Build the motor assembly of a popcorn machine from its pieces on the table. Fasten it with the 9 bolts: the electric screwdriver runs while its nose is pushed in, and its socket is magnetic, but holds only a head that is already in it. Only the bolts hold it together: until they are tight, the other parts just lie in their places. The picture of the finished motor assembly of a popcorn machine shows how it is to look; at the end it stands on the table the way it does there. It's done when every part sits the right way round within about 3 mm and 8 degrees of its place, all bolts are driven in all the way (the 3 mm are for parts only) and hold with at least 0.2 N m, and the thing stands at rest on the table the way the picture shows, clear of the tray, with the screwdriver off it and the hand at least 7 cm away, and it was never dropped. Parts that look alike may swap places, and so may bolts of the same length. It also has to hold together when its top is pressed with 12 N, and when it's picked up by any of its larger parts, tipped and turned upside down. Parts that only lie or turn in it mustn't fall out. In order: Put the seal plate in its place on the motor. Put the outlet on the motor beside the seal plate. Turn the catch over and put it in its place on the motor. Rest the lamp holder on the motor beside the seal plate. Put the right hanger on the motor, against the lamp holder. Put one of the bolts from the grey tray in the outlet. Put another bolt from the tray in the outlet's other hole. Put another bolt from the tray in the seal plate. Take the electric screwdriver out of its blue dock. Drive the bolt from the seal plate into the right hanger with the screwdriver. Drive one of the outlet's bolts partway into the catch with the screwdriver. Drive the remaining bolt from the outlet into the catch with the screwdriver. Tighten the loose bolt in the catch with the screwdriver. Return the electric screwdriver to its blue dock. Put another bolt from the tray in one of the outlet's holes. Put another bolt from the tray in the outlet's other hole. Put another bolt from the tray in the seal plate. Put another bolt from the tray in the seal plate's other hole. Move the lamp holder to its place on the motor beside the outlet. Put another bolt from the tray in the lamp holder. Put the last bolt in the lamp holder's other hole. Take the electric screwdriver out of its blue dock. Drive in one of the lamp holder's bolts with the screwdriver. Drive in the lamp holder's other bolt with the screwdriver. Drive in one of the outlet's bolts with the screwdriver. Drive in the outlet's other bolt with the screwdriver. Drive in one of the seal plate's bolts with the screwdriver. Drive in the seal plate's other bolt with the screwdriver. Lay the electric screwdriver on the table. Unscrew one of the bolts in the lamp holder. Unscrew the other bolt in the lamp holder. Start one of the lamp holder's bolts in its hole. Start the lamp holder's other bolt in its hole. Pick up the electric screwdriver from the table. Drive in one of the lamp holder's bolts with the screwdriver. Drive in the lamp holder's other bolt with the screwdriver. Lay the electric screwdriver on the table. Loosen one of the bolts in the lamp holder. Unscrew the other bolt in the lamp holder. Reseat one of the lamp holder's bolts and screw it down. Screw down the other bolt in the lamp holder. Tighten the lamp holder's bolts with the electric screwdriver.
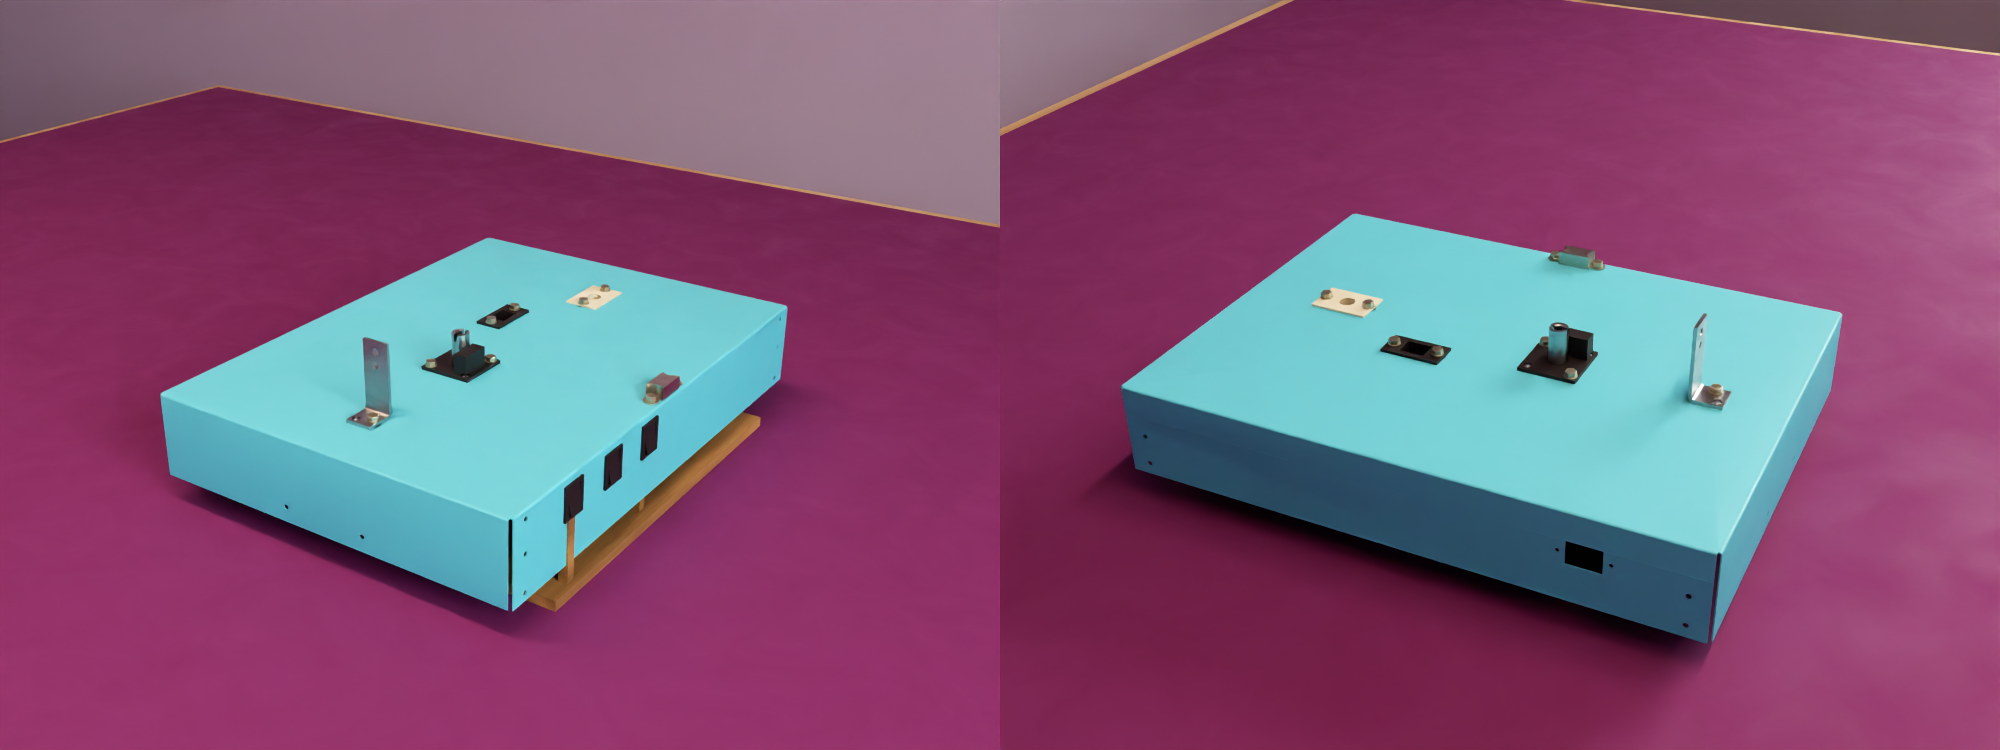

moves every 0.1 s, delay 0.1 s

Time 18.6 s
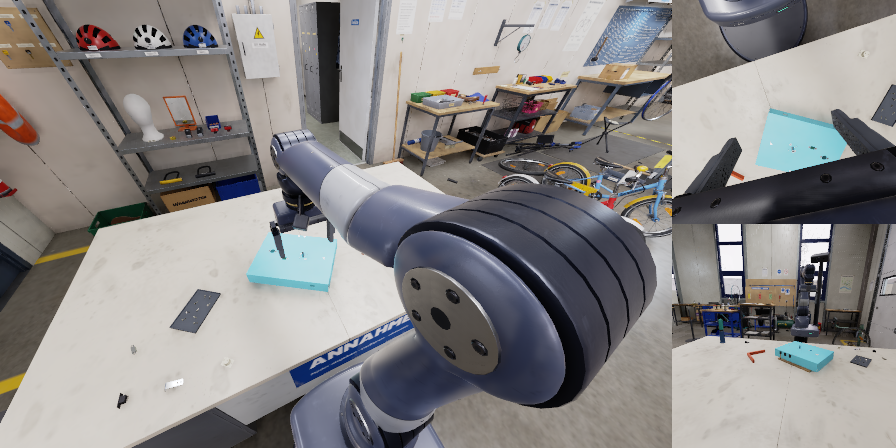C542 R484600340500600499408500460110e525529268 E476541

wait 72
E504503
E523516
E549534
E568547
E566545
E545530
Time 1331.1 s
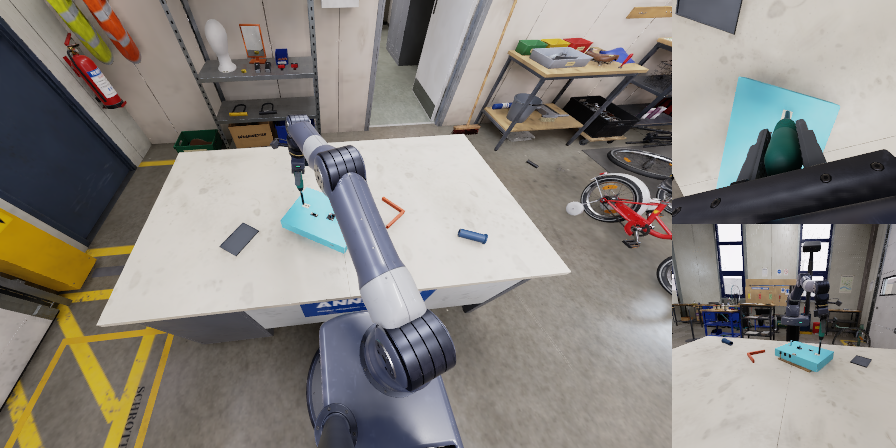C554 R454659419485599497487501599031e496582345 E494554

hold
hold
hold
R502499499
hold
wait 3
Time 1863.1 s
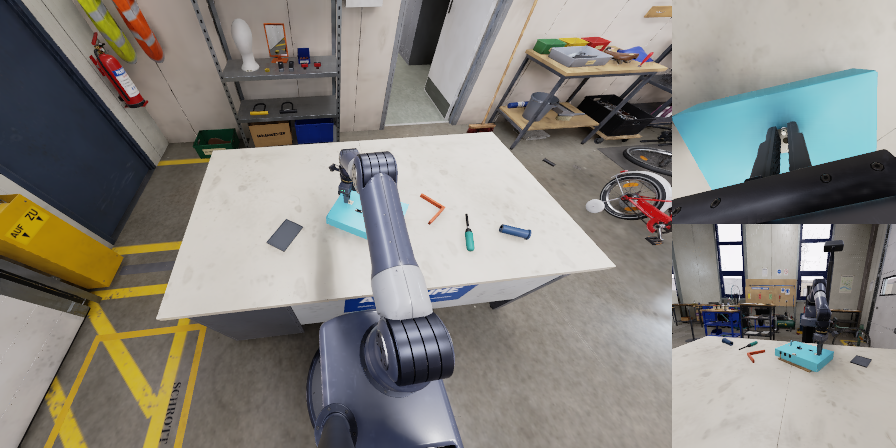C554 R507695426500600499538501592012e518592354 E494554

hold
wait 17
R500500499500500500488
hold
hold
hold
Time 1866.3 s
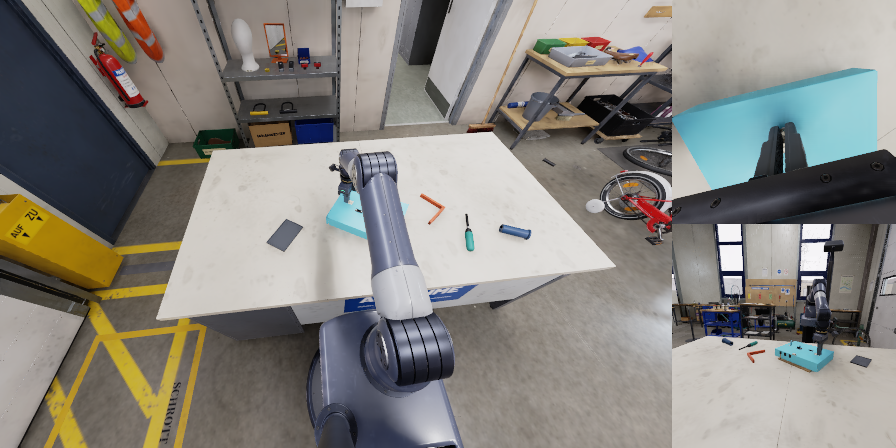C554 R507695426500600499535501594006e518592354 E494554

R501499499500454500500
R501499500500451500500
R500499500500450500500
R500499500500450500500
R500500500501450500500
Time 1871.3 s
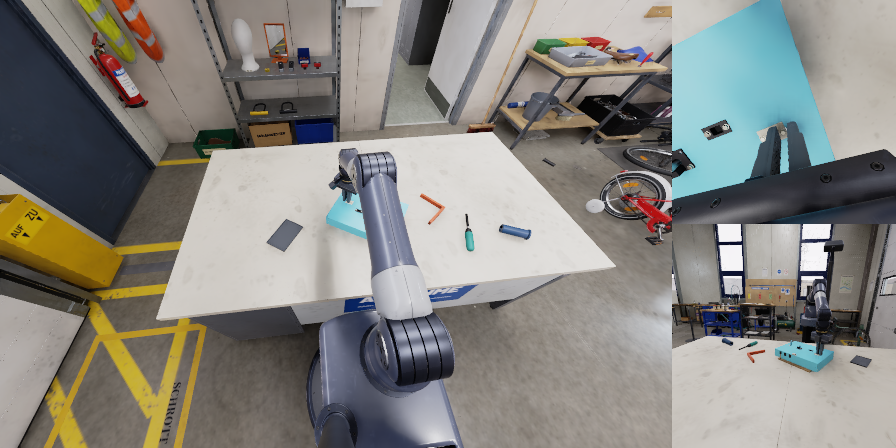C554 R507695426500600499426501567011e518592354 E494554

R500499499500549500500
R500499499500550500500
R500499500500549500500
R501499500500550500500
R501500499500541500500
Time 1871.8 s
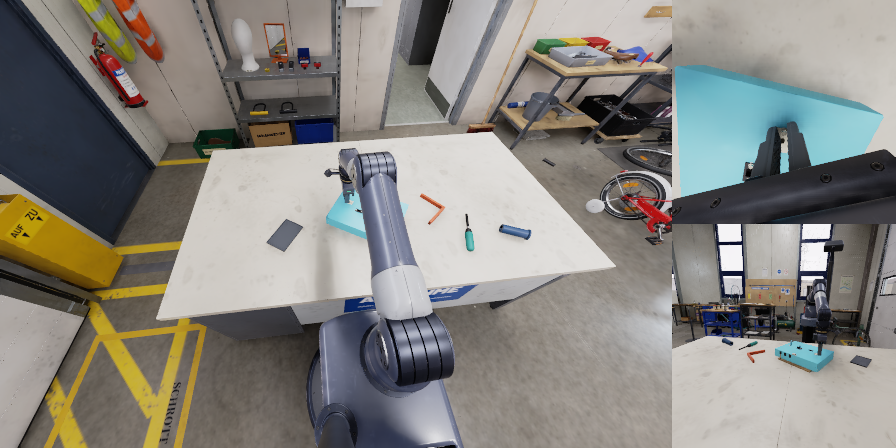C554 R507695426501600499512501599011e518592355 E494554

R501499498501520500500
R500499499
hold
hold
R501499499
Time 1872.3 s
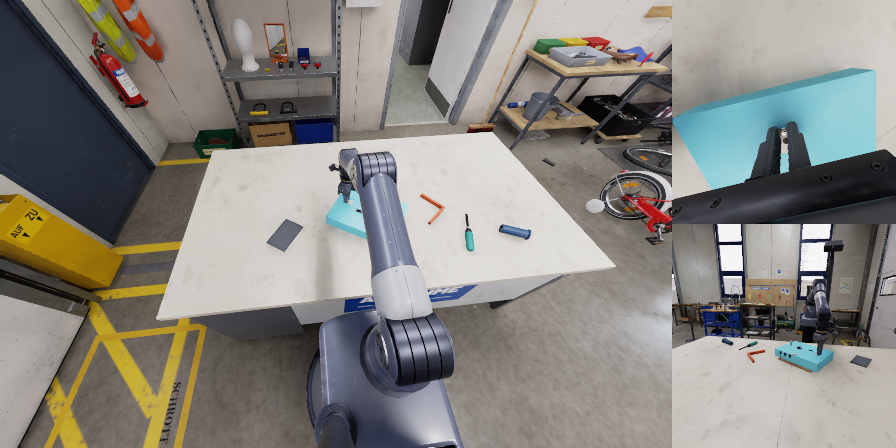C554 R507695426501600499538500592011e518592354 E494554

hold
hold
hold
hold
hold
hold
hold
hold
hold
hold
hold
hold
hold
hold
hold
hold
hold
hold
hold
hold
hold
R501499499
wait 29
R501499499500500500489
hold
hold
hold
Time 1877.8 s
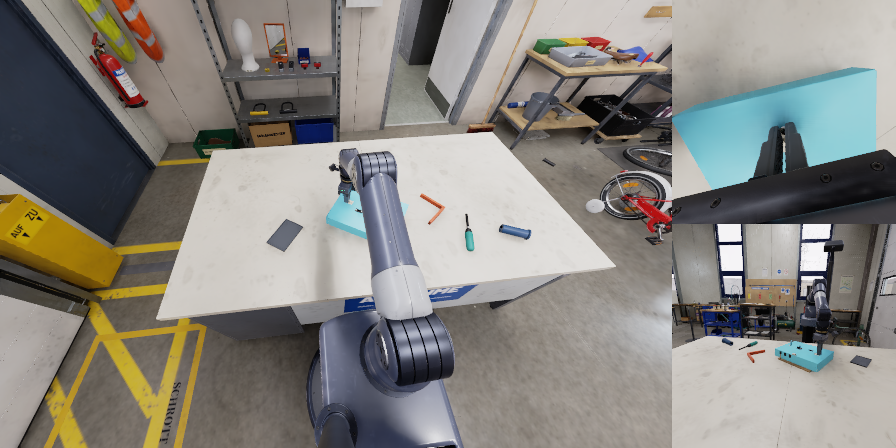C554 R507695426501600499538500593006e518592354 E494554

hold
hold
hold
hold
hold
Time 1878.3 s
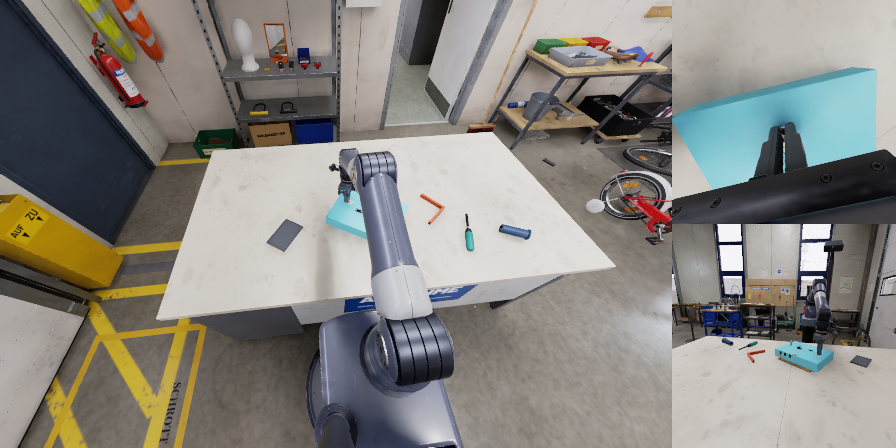C554 R507695426501600499538500593006e518592354 E494554

hold
hold
hold
R500499499500491500500
R501499499500471500500
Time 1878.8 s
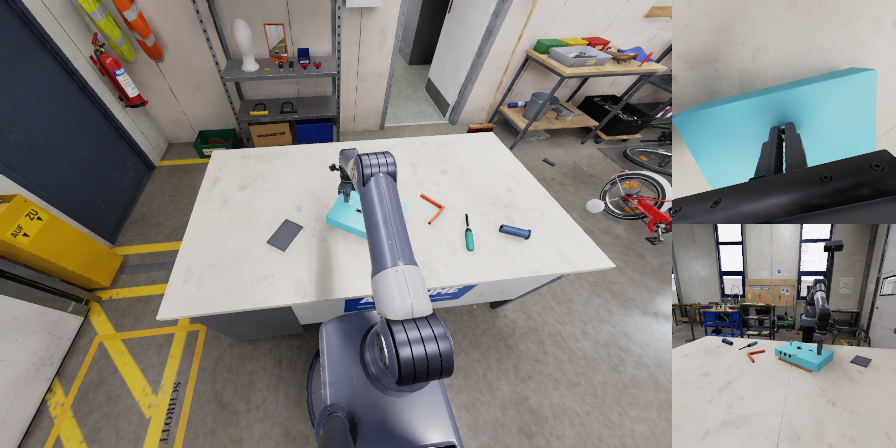C554 R507695426501600499533501594006e518592354 E494554

R501499499500456501500
R501500499500450501500
R501500499500450500500
R500500499500450500500
R500500499500451500500
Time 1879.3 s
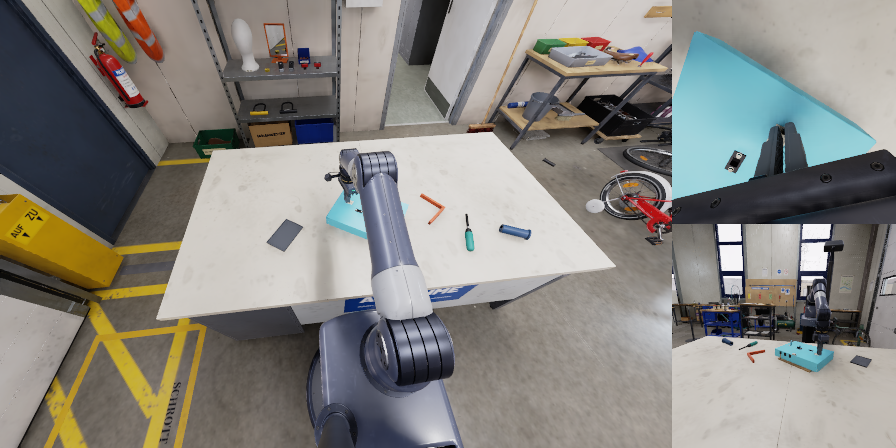C554 R507695426500600500445500584006e518591354 E494554

R500500499500451500500
R500500499500450500500
R500500499500451500500
R500500499500450500500
R501500499500451500500
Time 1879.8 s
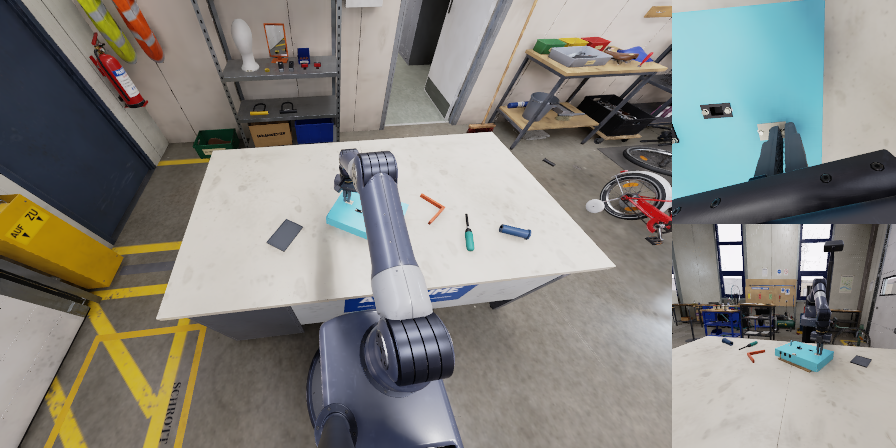C554 R507695426500600500400500505006e518591354 E494554

R501500499500451500500
R501500499500450500500
R501500499500450500500
R501500499500450499500
R501500499500450499500
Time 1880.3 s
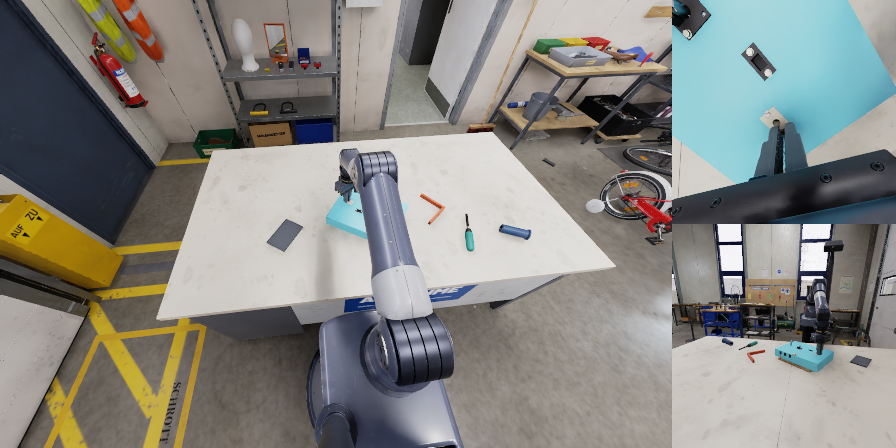C554 R507695426500600499438499421006e518591354 E494554

R501500499500451500500
R501500499500451500500
R501500499500451500500
R502500499500449500500
R502499499500450500500
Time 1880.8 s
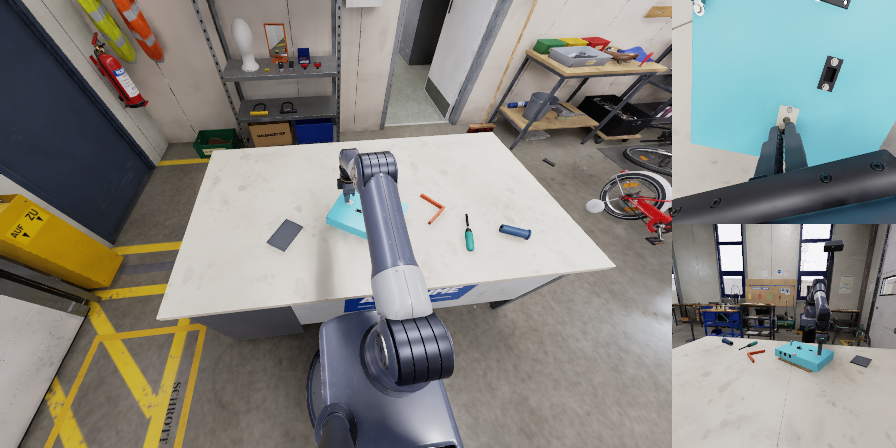C554 R507695426499600499528499404006e518592354 E494554

R502499499501460500500
R502499499501479500500
hold
hold
hold
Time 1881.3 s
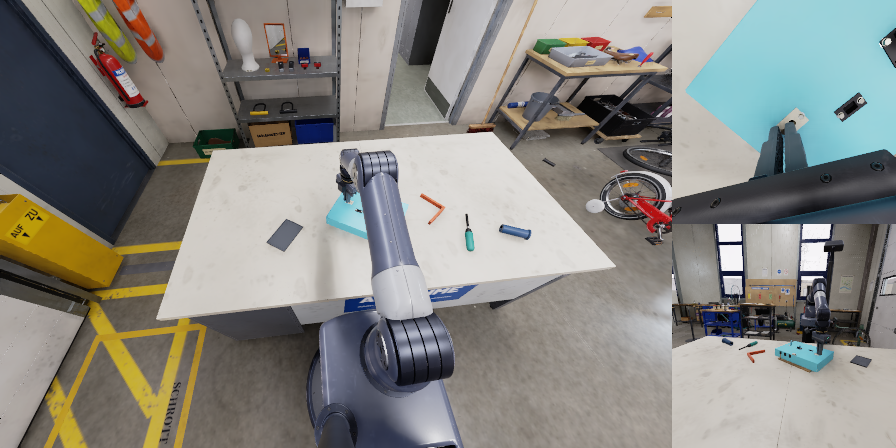C554 R507695426499600499561500421006e518591354 E494554

hold
hold
hold
hold
hold
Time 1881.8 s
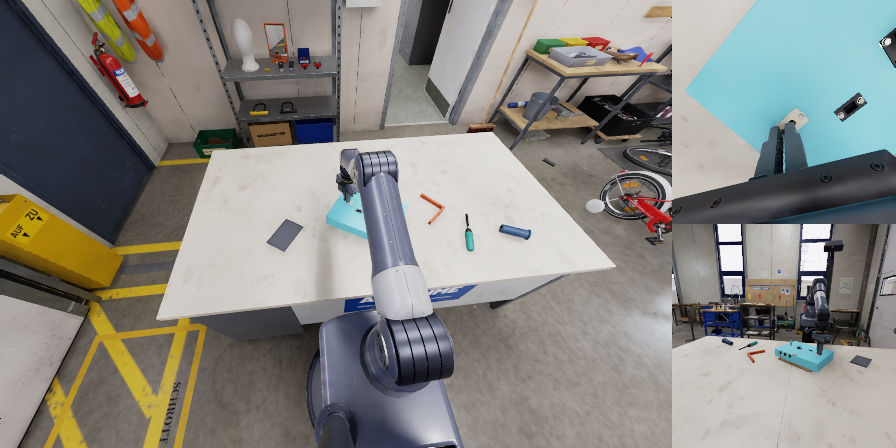C554 R507695426499600499561500421006e518591354 E494554

hold
hold
hold
hold
hold
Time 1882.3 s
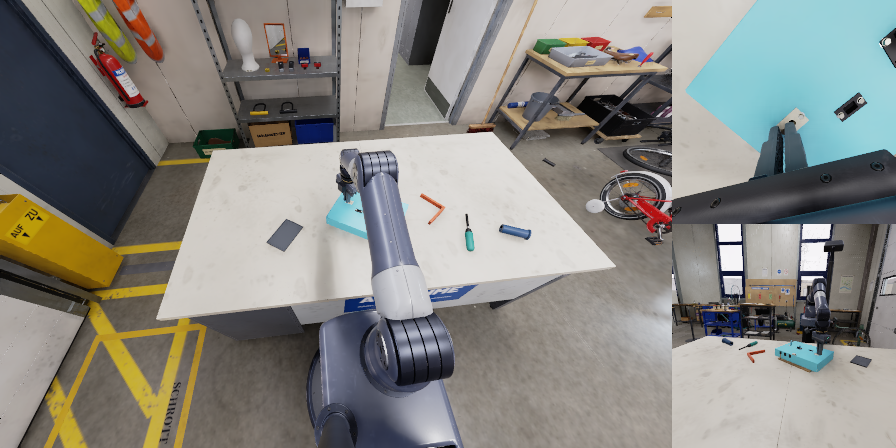C554 R507695426499600499561500421006e518591354 E494554

hold
hold
hold
hold
hold
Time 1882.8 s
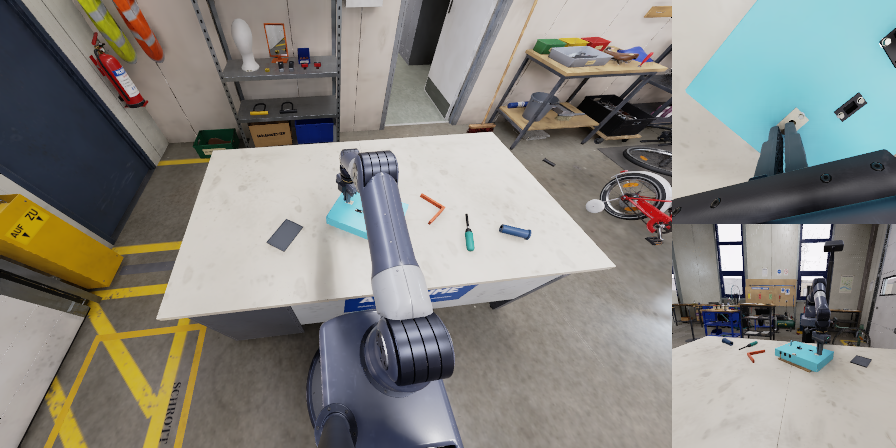C554 R507695426499600499561500421006e518591354 E494554

hold
hold
hold
hold
hold
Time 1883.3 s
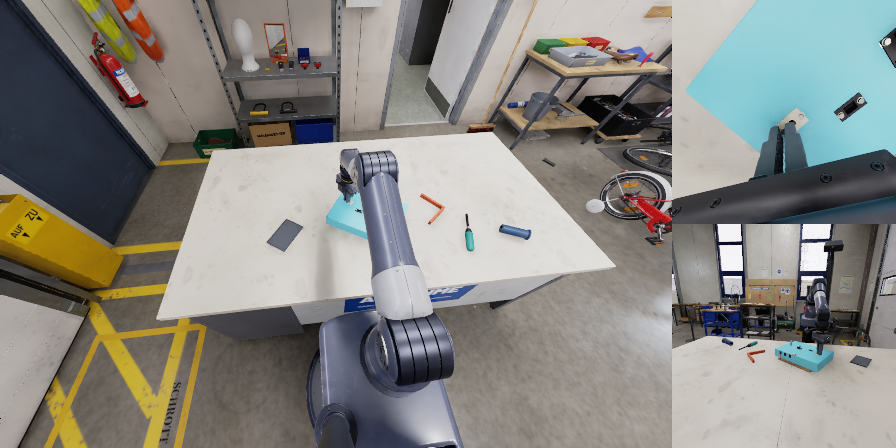C554 R507695426499600499561500421006e518591354 E494554

hold
hold
hold
hold
hold
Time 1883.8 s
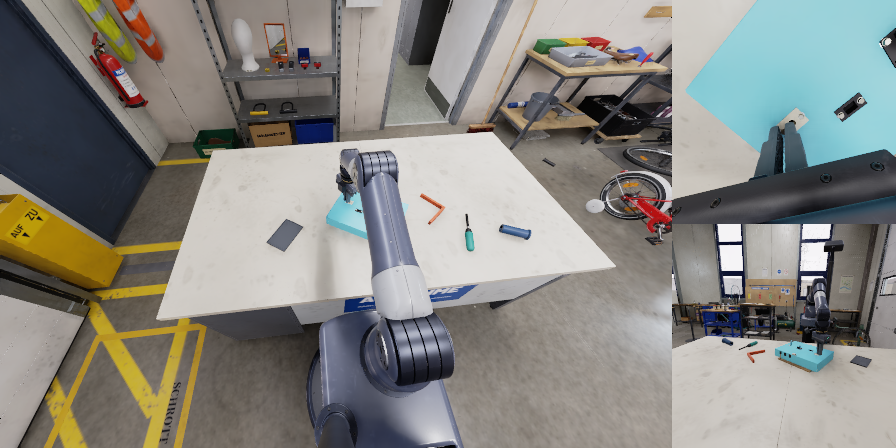C554 R507695426499600499561500421006e518591354 E494554

hold
hold
hold
hold
hold
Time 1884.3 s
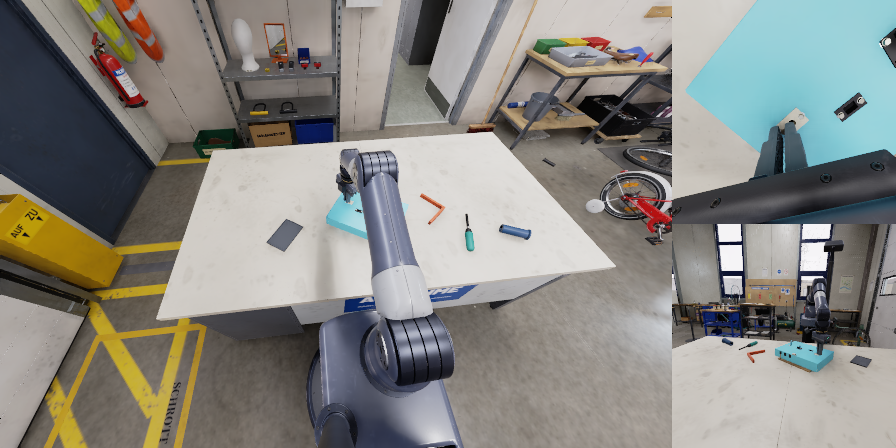C554 R507695426499600499561500421006e518591354 E494554

hold
hold
hold
hold
hold
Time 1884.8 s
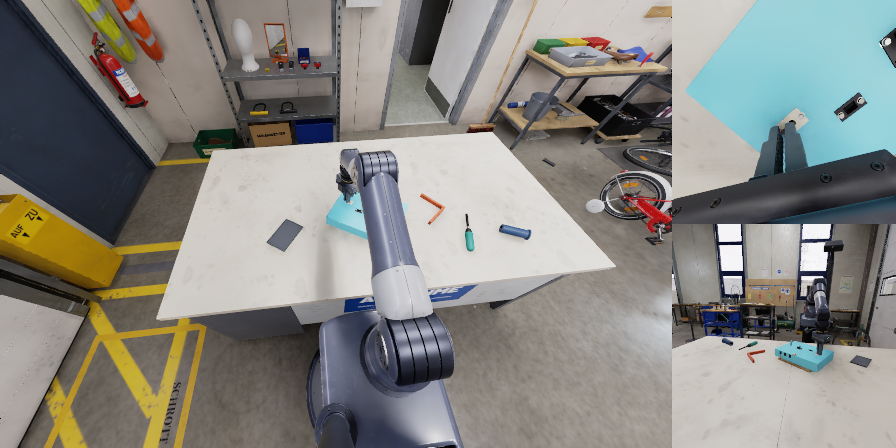C554 R507695426499600499561500421006e518591354 E494554

hold
hold
R502499499500500499514
R502499499500500499506
hold
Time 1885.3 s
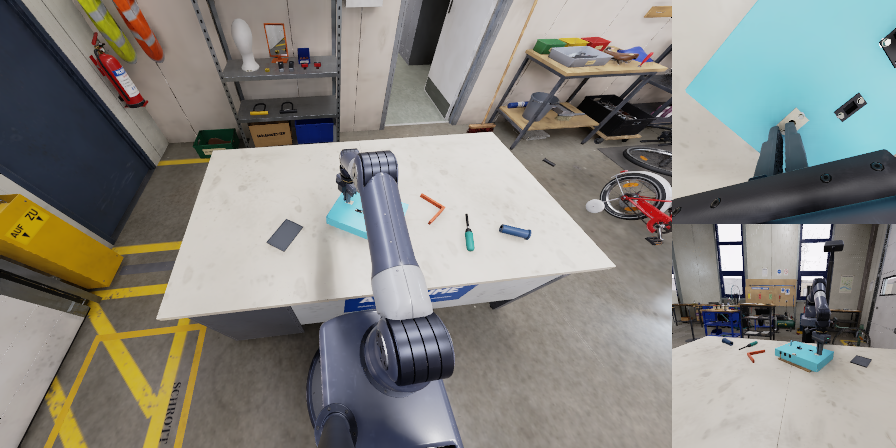C554 R508695426500600499562500421012e518591354 E494554

R500499499500501500500
R500499499500512500500
R500499500500532500500
R500499500500545500500
R500499499500550500500
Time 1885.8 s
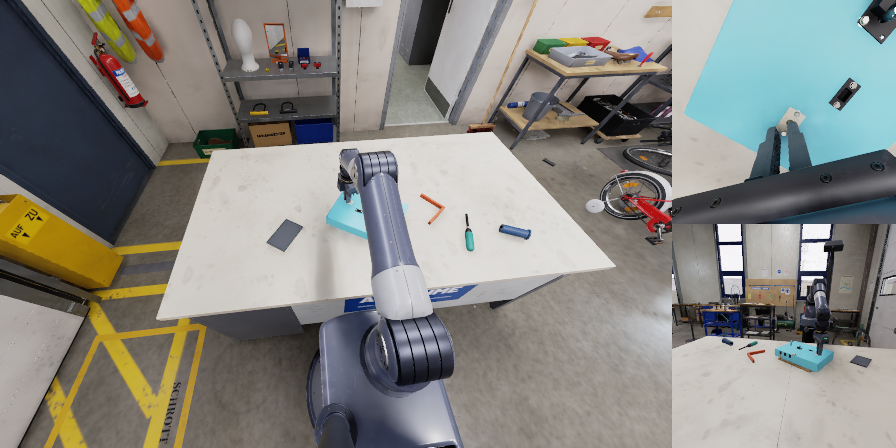C554 R508695426500600499525499403012e518591354 E494554

R500499499500550500500
R500499500500550500500
R500499500500549500500
R501499499500550500500
R501499499500550500500
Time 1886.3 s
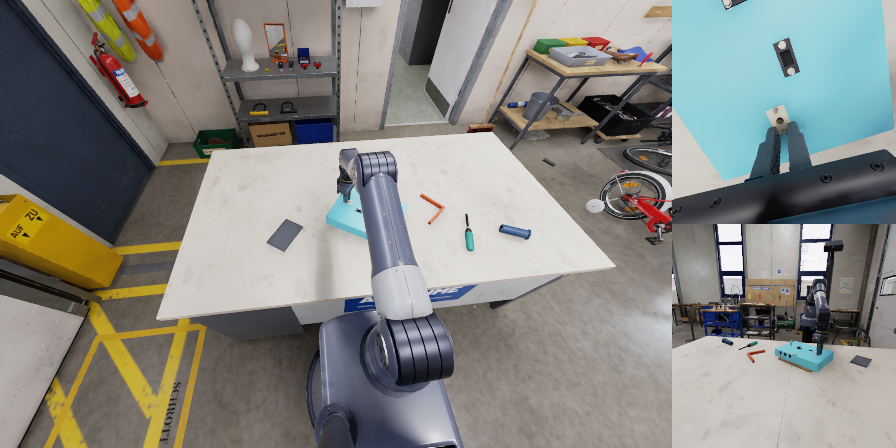C554 R508695426500600499436499423012e518591354 E494554

R501499499500551500500
R500499499500550500500
R500499499500549500500
R500499499501550500500
R500500499501549500500
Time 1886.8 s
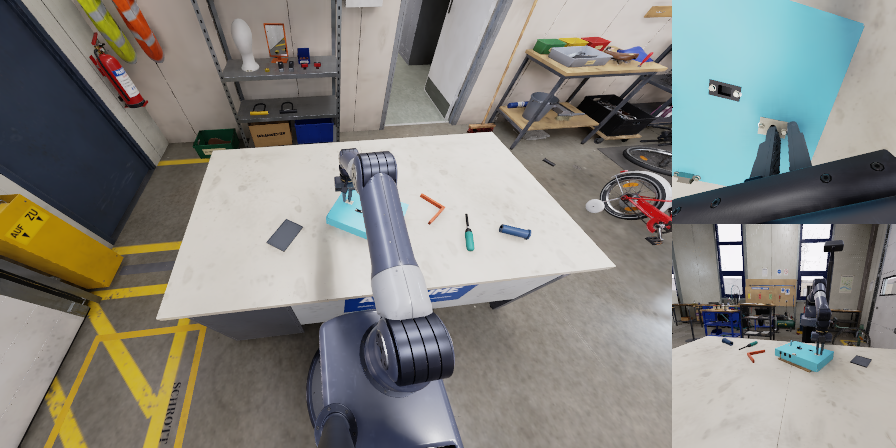C554 R507695426500600500400500509012e518591354 E494554

R500500499500549500500
R501500499500550500500
R501499500500550500500
R501499499500549501500
R501499499500549500500
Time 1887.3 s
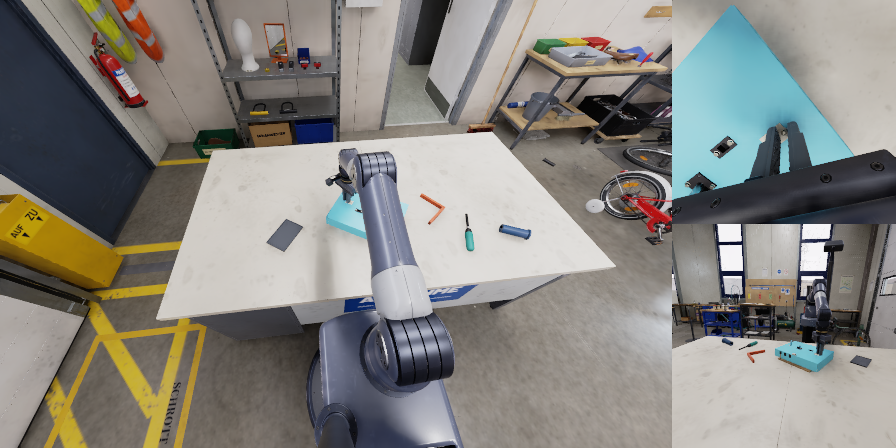C554 R507695426500600499442501581012e518592354 E494554

R501498499500549500500
R500499499501549500500
R500499499501550500500
R500499499500538500500
R501500499500519500500
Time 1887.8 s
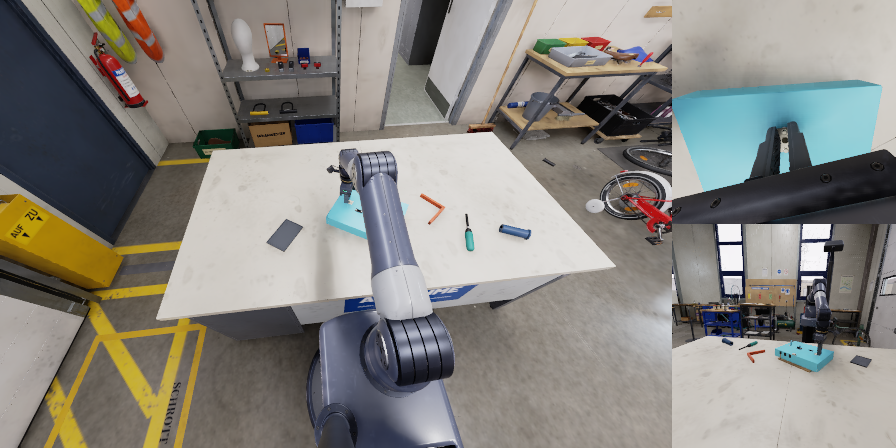C554 R507695426500600499529500596012e518591354 E494554

hold
hold
hold
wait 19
R500498500
hold
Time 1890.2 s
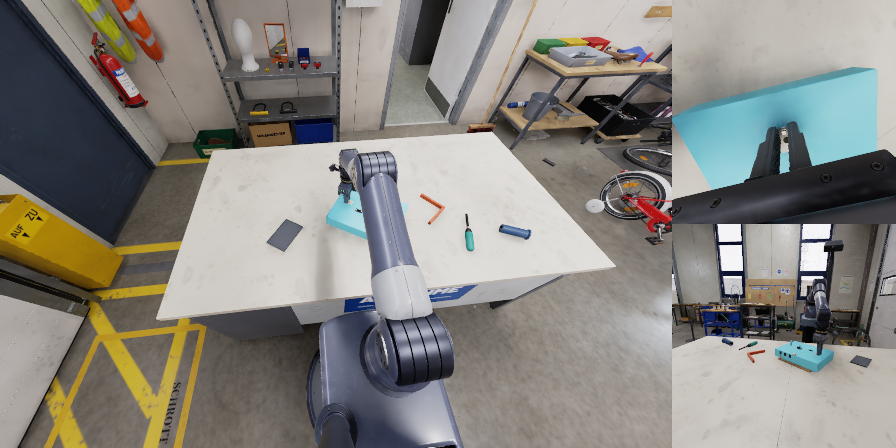C554 R507695426500600499538500592012e518592354 E494554

hold
hold
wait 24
R500498499500500500488
hold
hold
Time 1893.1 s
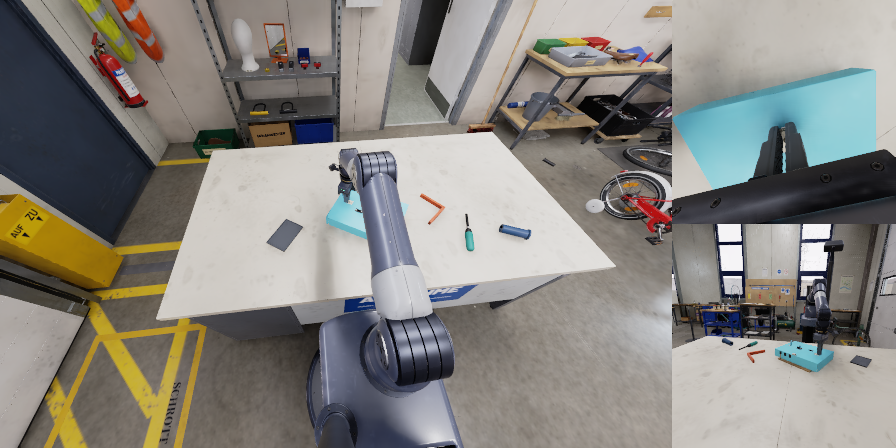C554 R507694426500600499538500592005e518591354 E494554

hold
hold
hold
hold
hold
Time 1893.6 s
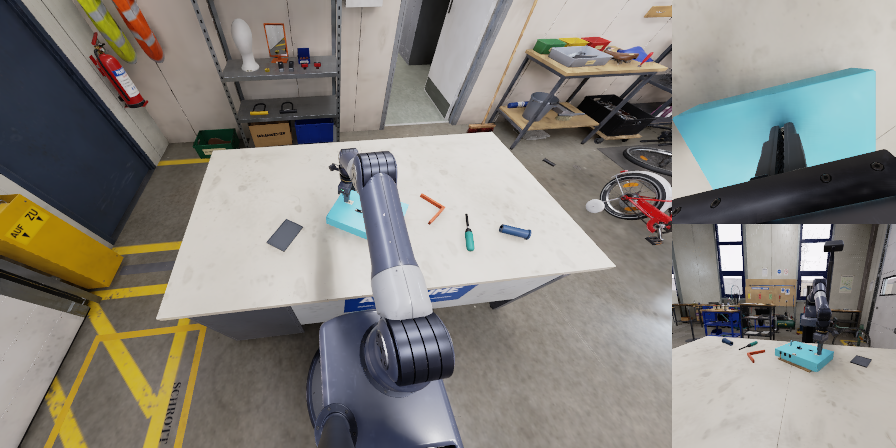C554 R507694426500600499538500592005e518591354 E494554

hold
hold
hold
hold
R501500499500490500500
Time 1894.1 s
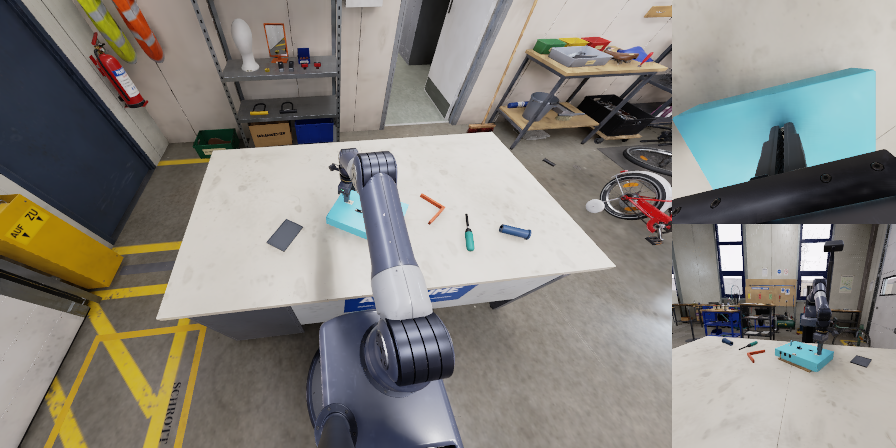C554 R507694426500600499538500592005e518591354 E494554

R501500499500471500500
R501500499500456500500
R501500500500451500500
R501500500500450500500
R500500500500450500500
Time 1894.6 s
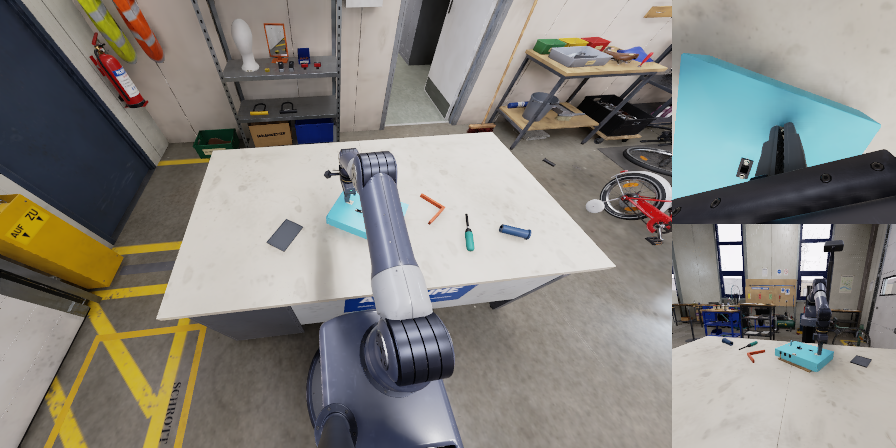C554 R507694426500600499472501596005e518591354 E494554

R500500500500450500500
R501499500500451500500
R501499499500451500500
R501499499500451500500
R500499499500450500500
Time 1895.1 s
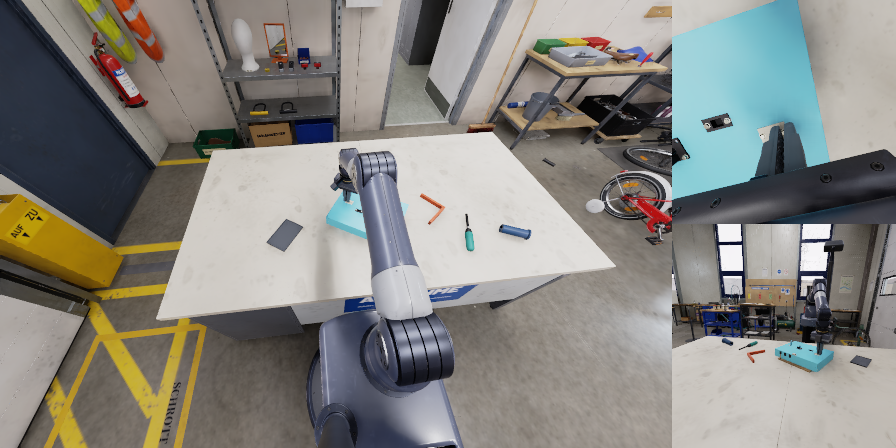C554 R507694426500600499403500523005e518591354 E494554

R501499499500451500500
R501500499500450501500
R501500499500450501500
R501500500500450500500
R500500500501451500500
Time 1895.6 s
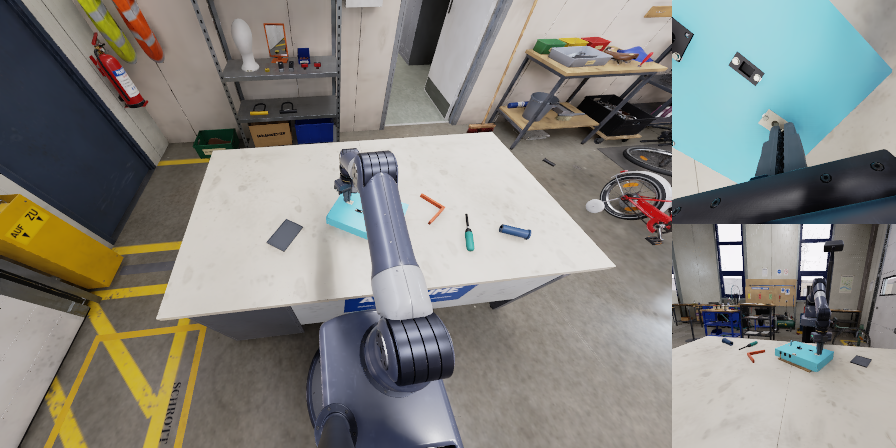C554 R508694426499600499418499442005e518591354 E494554

R500499500501450500500
R500499500500450500500
R500499500500450500500
R500499500501450500500
R500499500501450500500
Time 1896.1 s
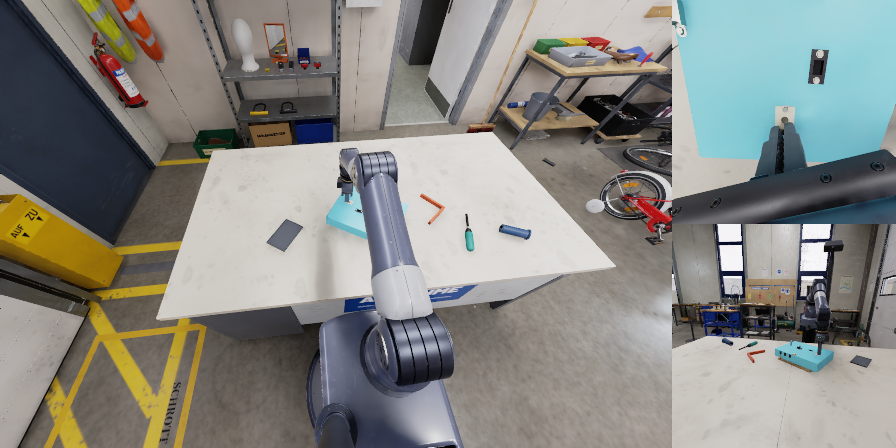C554 R508694426500600499501499400005e518592354 E494554

R500500500500451500500
R500500500500461500500
R500500500501480501500
R500500500501495501500
hold
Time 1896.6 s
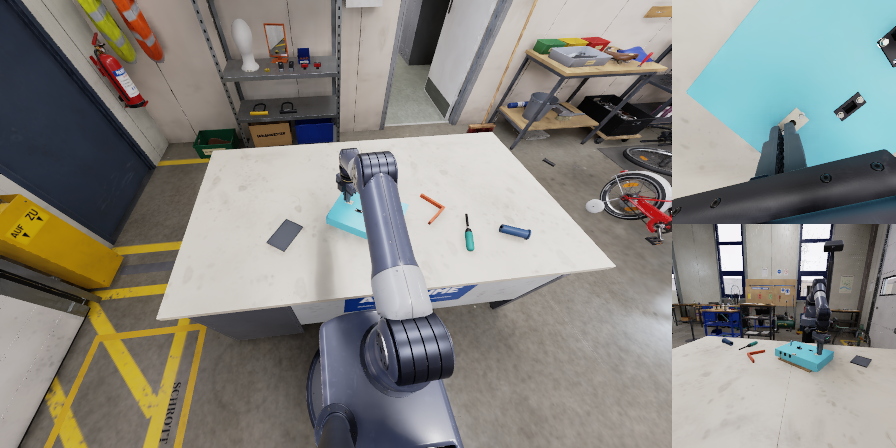C554 R507694426500600499561500421005e518592354 E494554

R500500500500500500500
hold
hold
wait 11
R500499499
hold
